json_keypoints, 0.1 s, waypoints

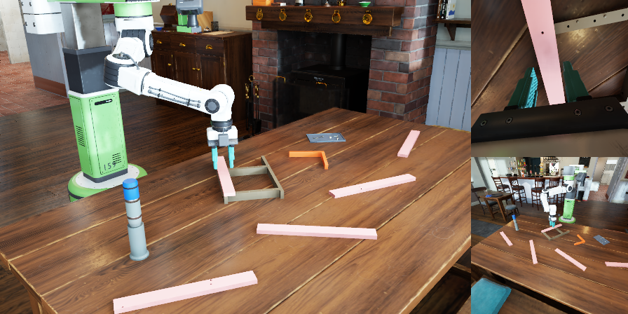R 859 -54 69, -1 0 -100, 60 80 -1, 42. Base. Camera 1872 -976 625, -67 65 -36, 70 71 -3
{"arm": {"points": [859.6, -54.2, 189.0, 840.3, -79.4, 69.1, 877.4, -29.6, 68.8]}, "base": [0.0, 0.0, 0.000]}

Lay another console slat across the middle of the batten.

{"arm": {"points": [860.3, -54.3, 202.0, 840.7, -79.3, 82.2, 878.1, -29.7, 81.9]}}
